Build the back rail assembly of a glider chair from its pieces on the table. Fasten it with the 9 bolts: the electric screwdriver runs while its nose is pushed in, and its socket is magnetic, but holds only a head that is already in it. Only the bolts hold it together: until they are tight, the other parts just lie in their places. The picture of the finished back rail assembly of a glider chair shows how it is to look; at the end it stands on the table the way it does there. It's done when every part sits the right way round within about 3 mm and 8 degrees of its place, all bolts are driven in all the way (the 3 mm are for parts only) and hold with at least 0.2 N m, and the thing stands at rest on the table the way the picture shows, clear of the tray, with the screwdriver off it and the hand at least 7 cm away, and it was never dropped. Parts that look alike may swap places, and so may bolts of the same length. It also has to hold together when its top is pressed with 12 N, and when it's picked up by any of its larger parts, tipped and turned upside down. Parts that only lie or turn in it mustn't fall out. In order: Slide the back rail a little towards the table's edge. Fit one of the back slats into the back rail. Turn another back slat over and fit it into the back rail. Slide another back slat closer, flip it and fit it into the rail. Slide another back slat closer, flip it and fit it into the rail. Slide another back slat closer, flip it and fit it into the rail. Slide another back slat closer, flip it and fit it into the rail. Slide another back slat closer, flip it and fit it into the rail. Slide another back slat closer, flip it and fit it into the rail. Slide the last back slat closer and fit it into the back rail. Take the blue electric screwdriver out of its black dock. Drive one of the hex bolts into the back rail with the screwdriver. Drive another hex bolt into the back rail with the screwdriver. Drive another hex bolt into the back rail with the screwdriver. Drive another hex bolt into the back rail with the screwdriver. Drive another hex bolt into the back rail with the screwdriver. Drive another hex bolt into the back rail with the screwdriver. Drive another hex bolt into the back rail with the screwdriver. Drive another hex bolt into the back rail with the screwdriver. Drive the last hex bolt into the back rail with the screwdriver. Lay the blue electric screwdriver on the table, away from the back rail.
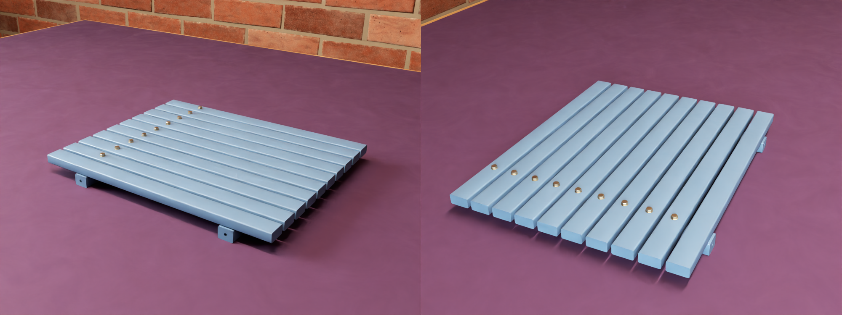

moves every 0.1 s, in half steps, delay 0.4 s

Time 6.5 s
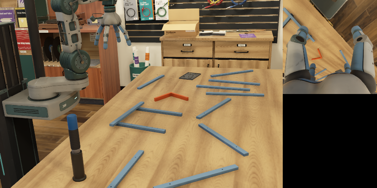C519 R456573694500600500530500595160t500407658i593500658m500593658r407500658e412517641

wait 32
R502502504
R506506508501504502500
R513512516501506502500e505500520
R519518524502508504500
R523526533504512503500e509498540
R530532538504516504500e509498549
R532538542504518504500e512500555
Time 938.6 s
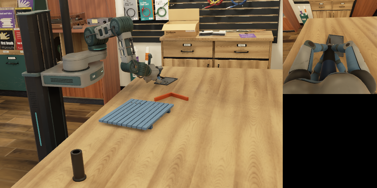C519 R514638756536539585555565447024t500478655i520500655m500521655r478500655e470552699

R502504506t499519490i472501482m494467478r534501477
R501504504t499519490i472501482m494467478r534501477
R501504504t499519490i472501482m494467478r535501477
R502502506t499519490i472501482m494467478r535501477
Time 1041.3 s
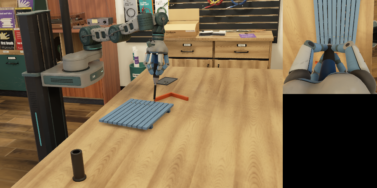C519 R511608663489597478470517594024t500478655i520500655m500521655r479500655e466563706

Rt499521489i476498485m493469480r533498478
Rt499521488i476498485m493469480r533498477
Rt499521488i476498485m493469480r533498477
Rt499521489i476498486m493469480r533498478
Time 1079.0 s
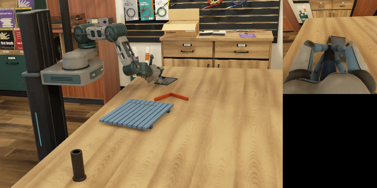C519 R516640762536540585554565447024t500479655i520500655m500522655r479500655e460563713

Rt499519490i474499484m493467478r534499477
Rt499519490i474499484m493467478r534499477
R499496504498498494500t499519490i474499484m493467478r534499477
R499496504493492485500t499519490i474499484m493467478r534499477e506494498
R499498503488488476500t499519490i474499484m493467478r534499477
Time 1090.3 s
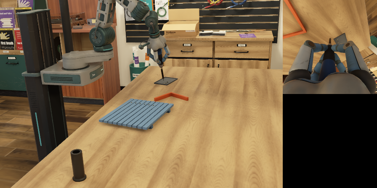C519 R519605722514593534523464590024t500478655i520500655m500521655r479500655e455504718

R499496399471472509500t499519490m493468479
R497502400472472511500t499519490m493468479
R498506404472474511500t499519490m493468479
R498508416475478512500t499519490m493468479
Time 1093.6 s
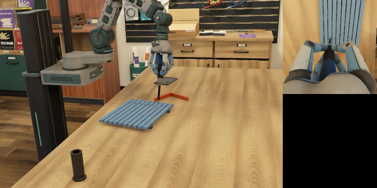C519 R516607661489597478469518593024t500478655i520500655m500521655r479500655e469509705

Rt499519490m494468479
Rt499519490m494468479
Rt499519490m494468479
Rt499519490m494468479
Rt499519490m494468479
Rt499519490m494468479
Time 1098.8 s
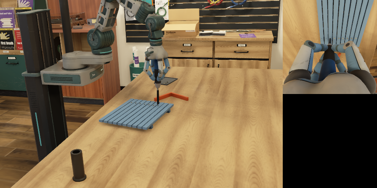C519 R512611650500600498470501595024t500478655i520500655m500521655r479500655e464509690

Rt499518491m494468479
Rt499518490m494468479
Rt499518490m494468479
Rt499518490m494468479
Rt499518490m494468479
R500502500t499518490m494468479
R500504500t499518490i472500482m494468479
R500506500t499518490m494468479
R500504500t499518491m494468479
Rt499518491m494468479r533500478
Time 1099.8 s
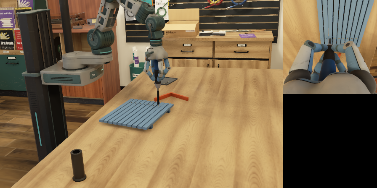C519 R512611650500600498470501595024t500478655i520500655m500521655r479500655e464509690

R500506500t499518491m494468479
Rt499518490m494468479r534500477
Rt499518491m494468479
R498506501t499518490m494468479
Rt499518490m494468479r533500477
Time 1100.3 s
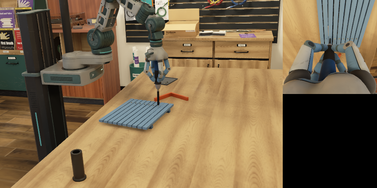C519 R512612650500600498470502595024t500478655i520500655m500521655r479500655e464509690

Rt499518490m494468479
R500506500t499518490m494468479
Rt499518491m494468479r533500478
R500506500t499518491m494468479
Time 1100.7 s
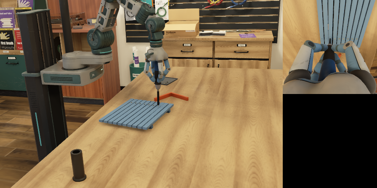C519 R512612650500600498470502595024t500478655i520500655m500521655r479500655e464509690

R500506500t499518490m494468479
Rt499518490m494468479r533500477
R500506500t499518490m494468479
R500508500t499518490m494468479
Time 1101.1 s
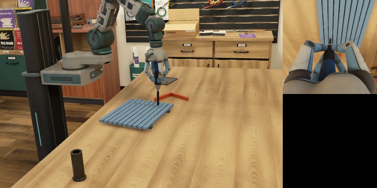C519 R512613650500600498470502595024t500478655i520500655m500521655r479500655e464510690

Rt499518490m494468479
Rt499518490m494468479
Rt499518490m494468479
Rt499518490m494468479
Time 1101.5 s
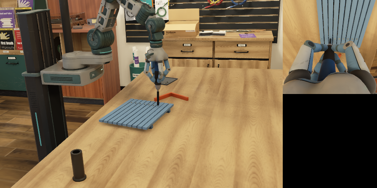C519 R512613650500600498470501595024t500478655i520500655m500521655r479500655e464510689

Rt499518490m494468479
Rt499518490m494468479
R498508501t499518491m494468479
Rt499518491m494468479
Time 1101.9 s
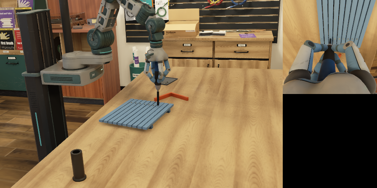C519 R512613650500600498470501595024t500478655i520500655m500521655r479500655e465510689

R500506500t499518490m494468479
Rt499518490m494468479
R501506502t499518490m494468479
Rt499518490m494468479
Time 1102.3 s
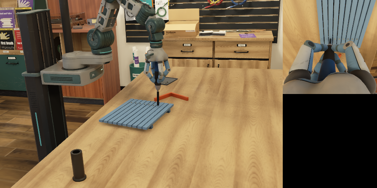C519 R512613650500600498470501595024t500478655i520500655m500521655r479500655e465510689

Rt499518491m494468479
R500508500t499518491m494468479
Rt499518491m494468479
Rt499518491m494468479
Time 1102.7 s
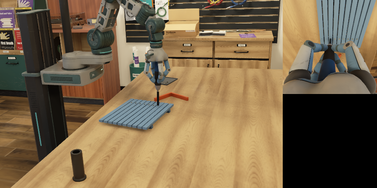C519 R512613650500600498470501595024t500478655i520500655m500521655r479500655e465510689

Rt499518491m494468480
Rt499518490m494468479
Rt499518490m494468479e477494455
Rt499518491m494468479
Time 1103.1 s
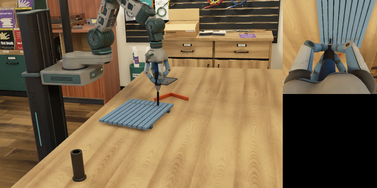C519 R512614650500600498470502595024t500478655i520500655m500521655r479500655e465510689

Rt499518491m494468479
Rt499518491m494468480
R501508504t499518490m494468479r532500478
Rt499518491m494468480r533500478
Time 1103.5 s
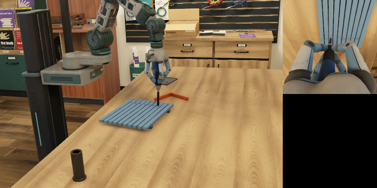C519 R513614650499600498469502595024t500478655i520500655m500521655r479500655e464509687

Rt499518491m494468480
Rt499518491m494468480
Rt499518491m494468480
Rt499518491m494468480
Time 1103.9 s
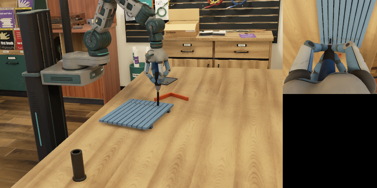C519 R512614650500600498469502595024t500478655i520500655m500521655r479500655e462509684

R500508500t499518491m494468480
Rt499518491m494468480
Rt499518491m494468480
Rt499518491m494468480
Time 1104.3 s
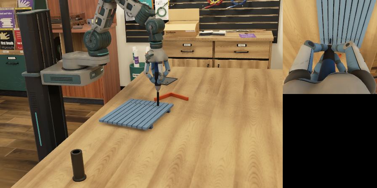C519 R512614650500600498470502595024t500478655i520500655m500521655r479500655e462509684

Rt499518491m494468480
Rt499518491m494468480
Rt499518491m494468480
Rt499519491m494468480
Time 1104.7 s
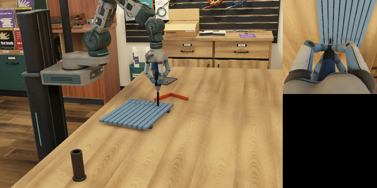C519 R512614650500600498470502595024t500478655i520500655m500521655r479500655e462509684

R500508500t499519491m494468480
Rt499519491m494468480
Rt499519490m494468479
Rt499519490m494468480
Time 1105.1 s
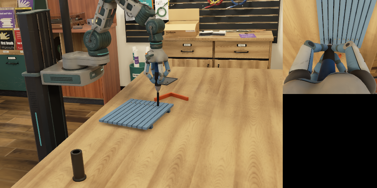C519 R512614650500600498470502595024t500478655i520500655m500521655r479500655e462509684

Rt499519490m494468480
Rt499519490m494468480
Rt499519490m494468480
R499508503t499519490m494468480
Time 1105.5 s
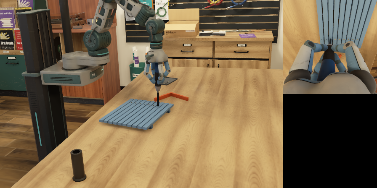C519 R512614650500600498470502595024t500478655i520500655m500521655r479500655e462509684

Rt499519490m494468480r532500479
Rt499519490m494468480r533500478
R500506500t499519490m494468480
Rt499519490m494468480
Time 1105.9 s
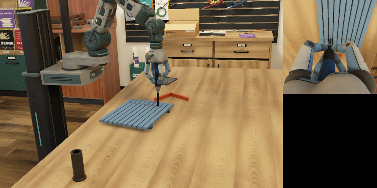C519 R512614650500600498469502595024t500478655i520500655m500521655r479500655e462509684

Rt499519490m494468480
Rt499519490m494468480
Rt499519490m494468480e487502473
Rt499519490m494468480
R498506501498500501500t499519490m494468480r533500477
R502508520488500502500t499519490m494468480r533500478
R506508538476500504500t499519490m494468480
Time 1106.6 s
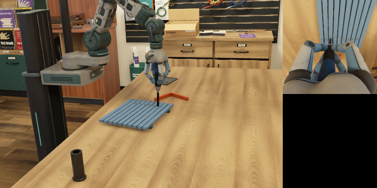C519 R512615650500600498470502595024t500478655i520500655m500521655r479500655e462509684

R505508542468500504500t499519490m494468480
R505508541468500504500t499519490m494468480r533500477
R504506532474500504500t499519490m494468480r534500477
R504502520484500503500t499519490m494468480
